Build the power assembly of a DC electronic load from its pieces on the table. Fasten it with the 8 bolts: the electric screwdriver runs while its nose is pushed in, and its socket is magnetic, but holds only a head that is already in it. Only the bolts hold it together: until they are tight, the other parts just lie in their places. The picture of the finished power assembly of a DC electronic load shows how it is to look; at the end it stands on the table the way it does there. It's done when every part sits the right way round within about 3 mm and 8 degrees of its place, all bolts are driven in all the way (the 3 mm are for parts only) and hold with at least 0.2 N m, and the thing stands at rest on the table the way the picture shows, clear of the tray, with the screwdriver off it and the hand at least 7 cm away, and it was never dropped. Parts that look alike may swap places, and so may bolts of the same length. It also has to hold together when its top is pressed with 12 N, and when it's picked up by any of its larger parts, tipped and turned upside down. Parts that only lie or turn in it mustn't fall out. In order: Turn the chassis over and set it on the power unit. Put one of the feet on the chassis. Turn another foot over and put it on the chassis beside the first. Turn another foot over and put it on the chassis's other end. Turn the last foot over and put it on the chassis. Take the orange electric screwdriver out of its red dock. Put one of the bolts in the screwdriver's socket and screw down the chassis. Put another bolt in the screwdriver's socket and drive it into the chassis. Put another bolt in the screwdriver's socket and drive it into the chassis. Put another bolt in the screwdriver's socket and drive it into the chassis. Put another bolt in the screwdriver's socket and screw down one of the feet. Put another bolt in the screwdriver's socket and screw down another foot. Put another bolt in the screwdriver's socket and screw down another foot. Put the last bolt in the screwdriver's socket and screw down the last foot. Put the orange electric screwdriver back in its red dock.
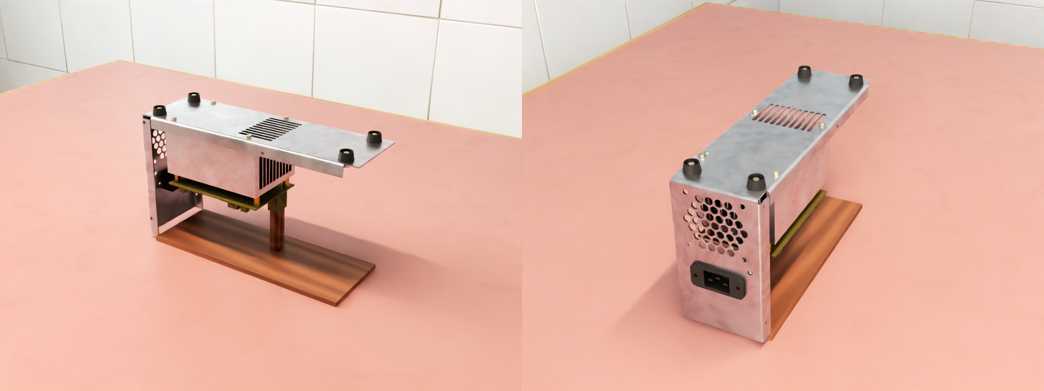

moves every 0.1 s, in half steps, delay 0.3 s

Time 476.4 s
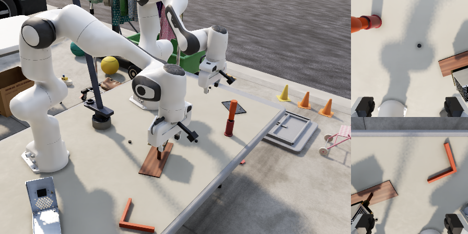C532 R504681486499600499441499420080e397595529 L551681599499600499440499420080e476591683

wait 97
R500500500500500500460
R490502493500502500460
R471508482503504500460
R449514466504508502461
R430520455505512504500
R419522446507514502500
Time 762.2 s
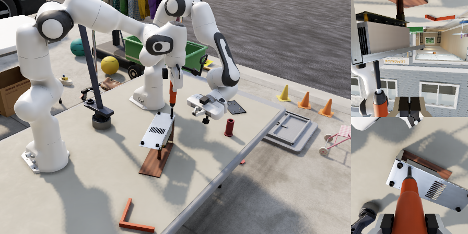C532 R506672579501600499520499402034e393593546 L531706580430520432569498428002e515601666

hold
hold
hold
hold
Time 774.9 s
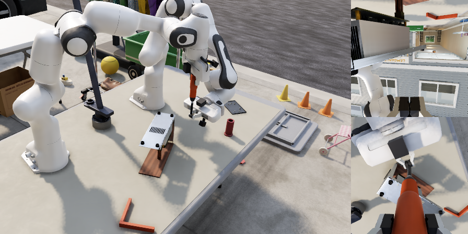C532 R529663577501600499545498411034e414602540 L528707577430519431570498428002e515602664

R499498498500436500500
R500498500500444500500
R500498500500470500500
R500498500500492500500
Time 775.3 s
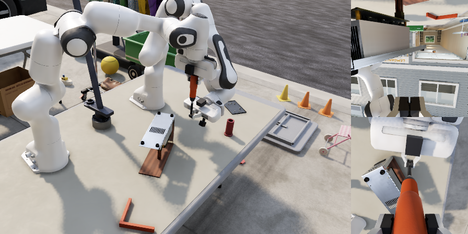C532 R528663577502600499581498442034e413602539 L528707577430519431570498428001e515602664

hold
hold
hold
hold
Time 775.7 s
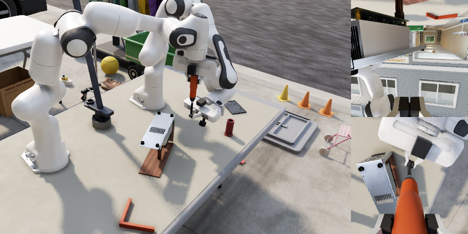C532 R528663578502600499591498459034e414602539 L528707577430519432569498428002e515602664

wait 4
R500498500500508500500
R499500498500532500500
R499500498500554500500
R500500500500566500500
R501500502500566500500
R503500500500566500500
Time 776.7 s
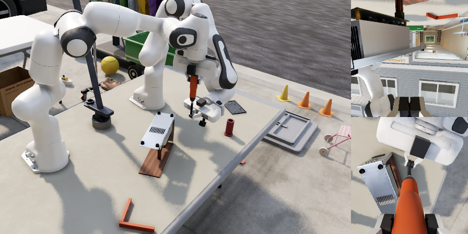C532 R528663577502600499587498450034e413602539 L528707577430519432570498428002e515602664

R503500500500566500500
R501500502500566500500
R498498501500564500500
R500498500500564500500
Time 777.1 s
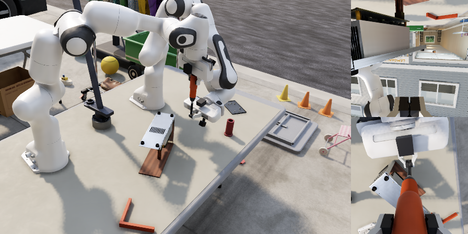C532 R528663577502600499553498415034e413602540 L528707577430519432569498428001e515602664

R500500500503566500500
R500500500501566502500
R502498499500566500500
R500498500500564500500
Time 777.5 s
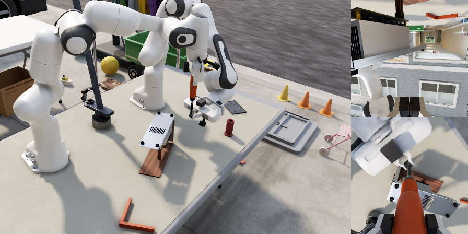C532 R529663577501600498507498400034e413602541 L528707577430519432569498428001e515602664

R502498499502566499500
R502498499500566500500
R501498502500556500500
R502498499502532499500
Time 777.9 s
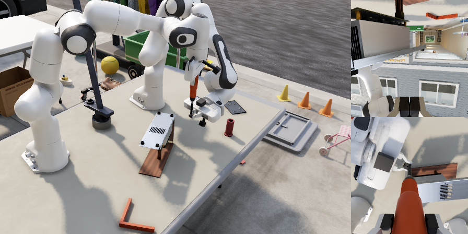C532 R529663577500600498460499409034e413602542 L528707577430519432569498428001e515602664

R500498500
hold
R500498500500500500500
hold
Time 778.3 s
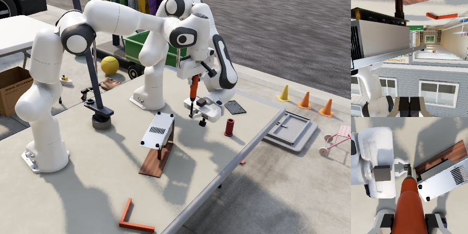C532 R529663576500600499428499431034e413602543 L528707577430519432570498428002e515602664

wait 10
L500500500500500500514
L500500500500500500508
hold
hold
L505500504
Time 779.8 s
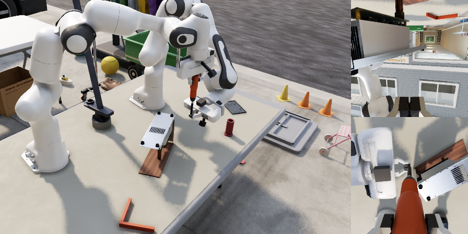C532 R529663576499600499428499431034e413602543 L528707577430519432570498428004e515602664

L517496519
L532494536499500496500
L539498548496502485500
R497496500500498500500 L539506554493506475500
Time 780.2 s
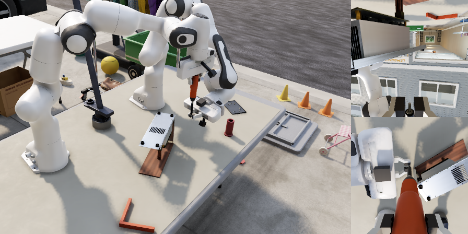C532 R529663576500600499428499431034e413602543 L529707577430519432569498428009e515602664

R489486496500492500500 L538514556493508468500
R476478491500484500500 L540518555493510465500
R457482483500476500500 L539518554493510465500
R445496477500468500500 L537520555493510465500
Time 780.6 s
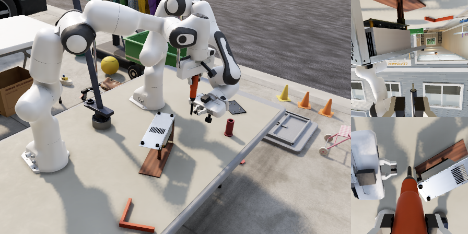C532 R529663576500600499428499431034e413602543 L536707586431524432568490427009e514601667

R439502473500464500500 L537518555493512465500
R439502473500464500500 L537520555494514466500
R439500473498464501500 L537520555494516466500
R439502473498464501500 L538520556494516466500
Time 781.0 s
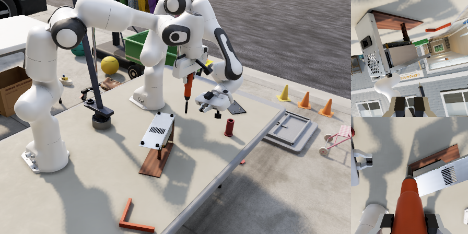C532 R521660573500600499441499419034e404597543 L543710598434538435557469424009e513599670

R441502475498464501500 L538516556494516466500
R442502474500466500500 L537518558497516467500
R441502472500466500500 L535518556497518467500
R441502472498464501500 L535518556497520467500
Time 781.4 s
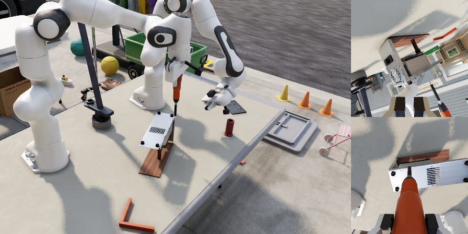C532 R508661568500600499465499406034e390593545 L551715610438550440539453421009e512599673

R439502476498464501500 L535518556497520470500
R441502475498466501500 L535518556497520470500
R442502477500466500500 L535520556498522468500
R449506479500470500500 L535518556500522470500
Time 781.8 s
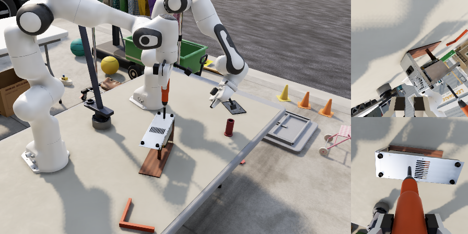C532 R496662563501600499491499400034e377591547 L559718622444563446516444419009e511598675

R467518487501480502500 L535520556501522472500
R484526495500490503500 L537520558501524472500
R494518499 L535520556501526472500
L537516555501526472500
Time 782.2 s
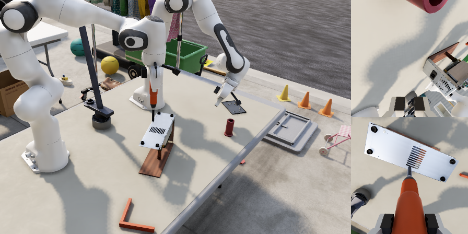C532 R484663558502600499516499401034e364591549 L566722634451573453490441420009e512598677

L538516556502526473500
R500498500 L538516556502526473500
L538518556503526475500
L537518558505526476500
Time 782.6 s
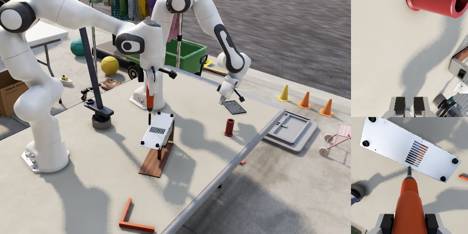C532 R482667557500600499520499402034e364591549 L574726646459582461464446424009e513598678

L537518558505528476500
L537518558506528475500
L537516558507530477500
L537516558509530478500
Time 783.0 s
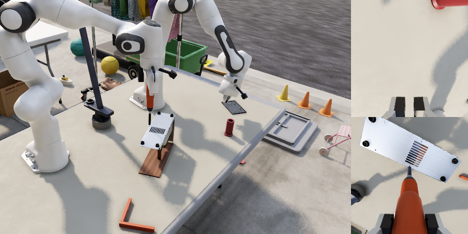C532 R482667557500600499520499402034e364591549 L582730658468590469441456433009e515599680

L539518558509530478500e518510517
L538520556509530478500
L538518556508530481500
L540518555509530483500
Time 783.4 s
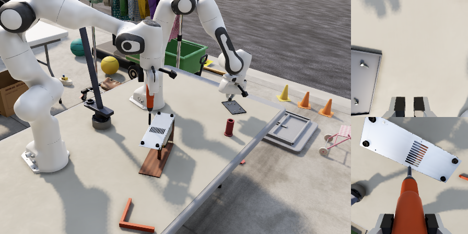C532 R482667557500600499520499402034e364591549 L590733670478595479421470447009e518600682

L538516556511530481500
L537518555511530481500
L533528550512528483500
L524540542510522487500
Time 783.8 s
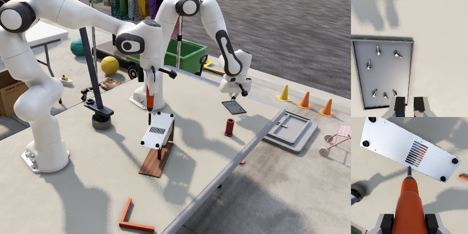C532 R482667557501600499520499402034e364591549 L598737682487599489408484465009e523603685

L514546525507514492500
L509540511
L503524500
hold
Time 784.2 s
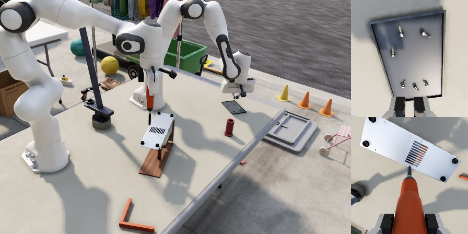C532 R482667557501600499520499402034e364591549 L605742692497600498401497484009e528607687

hold
hold
L500500500
hold
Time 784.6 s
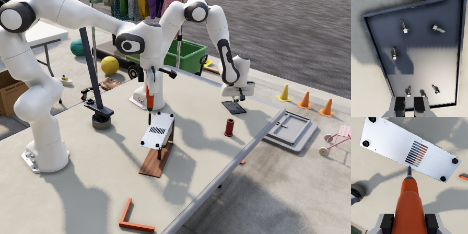C532 R482667557500600499520499402034e364591549 L606748694499600500401499486009e532610687

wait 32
R502500499 L500506500500506500500
R502504499 L498514501500514500500
R502506499 L497518500500514500500
R500504500 L499518498500510500500
R498504501 L500512500
R498504501 L500510503
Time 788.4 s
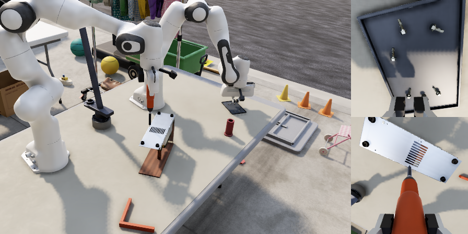C532 R482668557500600499520499402034e364591549 L606749694499600500400499491009e533611688

L501504502
R500502500 L502506499
R500502500 L502504499
R500504500 L500506500
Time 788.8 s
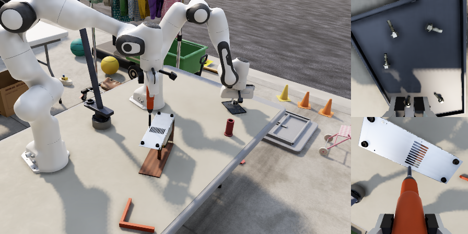C532 R482669557500600499520499402034e364591548 L605752694499600500400499495009e535613688

R500502500 L500504500
R500502500 L500504500
R500502500 L500504500
R500502500
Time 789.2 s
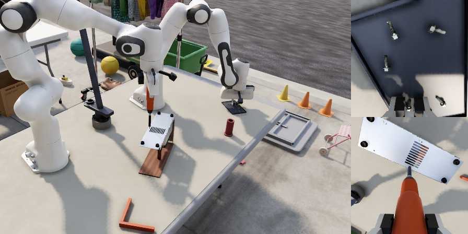C532 R482670557500600499520499402034e364591548 L606753694499600500400499495009e536613688

L498502501
L500502500
hold
hold
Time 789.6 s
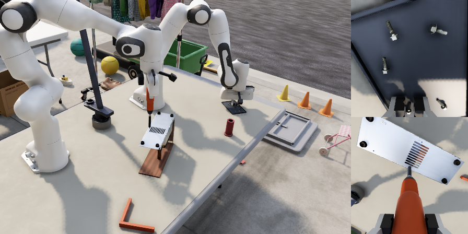C532 R482671557500600499520499402034e365591548 L606754694499600500400499495009e536614688

L498500501500500500491
hold
hold
hold
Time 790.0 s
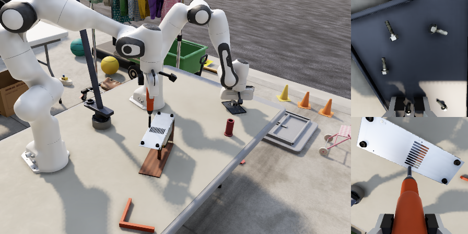C532 R482671557500600499520499402034e365591548 L606754694499600500400499495009e536614688

hold
hold
hold
hold
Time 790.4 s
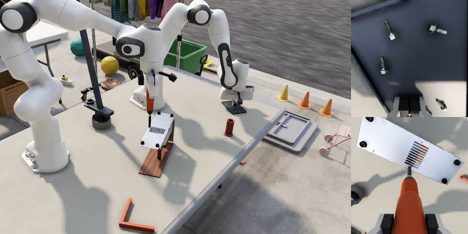C532 R482671557500600499520499402034e365591548 L605754694499600500400499495002e536614688

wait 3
L502496499
L502490499
L502480499
L499476498
L499482498
hold
L500500500
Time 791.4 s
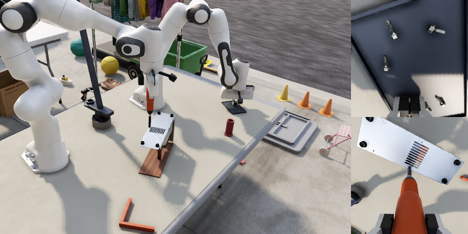C532 R482671557500600499520499402034e365591548 L605752694499600500400499495002e535613688

hold
hold
hold
hold
hold
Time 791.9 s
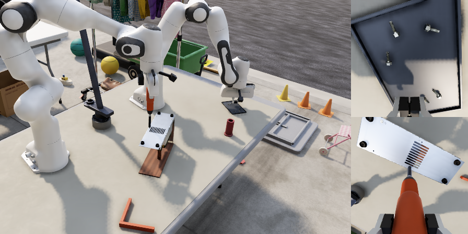C532 R482671557500600499520499402034e365591548 L605750693499600500400499495002e533611688

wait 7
L498496497
R500502500 L493482490497494502500
R500504500 L486470478494486505500
R500504500 L476470463493478510500
R500504500 L465478448489472516500
R500508500 L462480444489468519500
R500510500 L464480447489468519500
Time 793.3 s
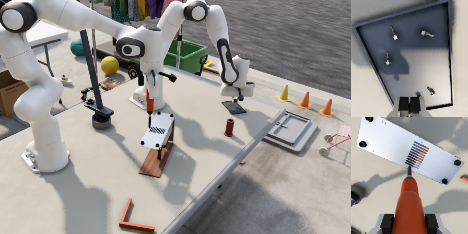C532 R482671557500600499520499402034e365591548 L604747692497600498401497490002e531609688

L465478444489468519500
R500508500 L465480444490468520500
R498510501 L466478443492470519500
L465478444493470520500
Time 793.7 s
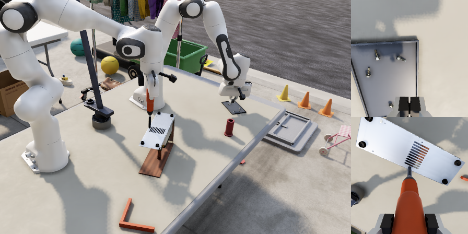C532 R482672557500600499520499402034e365591548 L597742680487599489406485469002e526605685

L463478445494470522500
R500508500 L462480444493470523500
L463478442494470525500
R500510500 L466476443495472524500
